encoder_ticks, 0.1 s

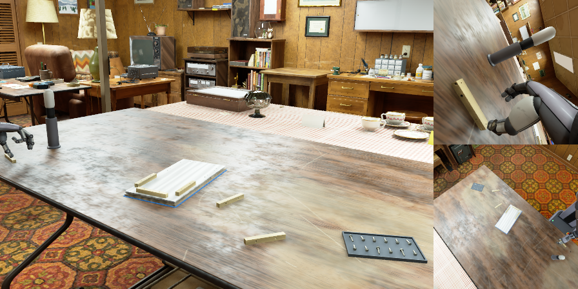R joints 126 -5 41 114 65 69 -54, 478 9 38, 21 -29 -94, 96 -11 25, 49, tips 13 8 105, 20 70 106, 6 70 106, -8 34 55. Torso joints 655. Base. Camera -148 -1305 438, 76 59 -27, 62 -78 1
3484,1995,2515,3340,2785,2834,1433,49,13,8,105,20,70,106,6,70,106,-8,34,55,655,0,0,2048

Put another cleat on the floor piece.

3473,2056,2565,3354,2821,2766,1440,50,13,8,105,20,70,106,6,70,106,-8,34,55,655,0,0,2048
